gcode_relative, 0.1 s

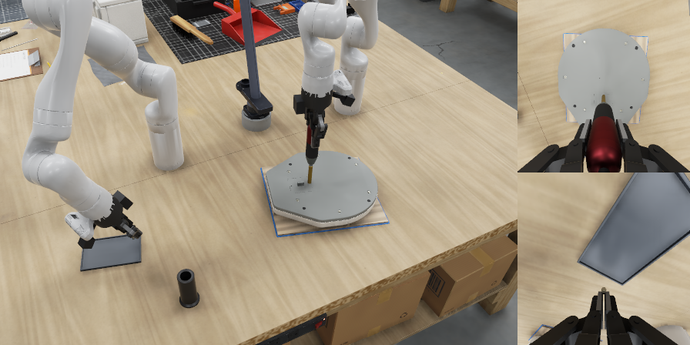R 354 -510 827, -10 41 -91, -94 -33 -4, 2. L 378 -17 978, 1 1 -100, 97 -26 1, 34. Camera 1199 -571 1741, -67 32 -67, 44 90 0

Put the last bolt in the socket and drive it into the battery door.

T1 G91 G1 X0.3 Y7.1 Z2.8 A0.4 B-2.1 C3.5 S0.0
T2 G91 G1 X0.0 Y0.0 Z0.0 A0.0 B0.0 C0.0 S19.6
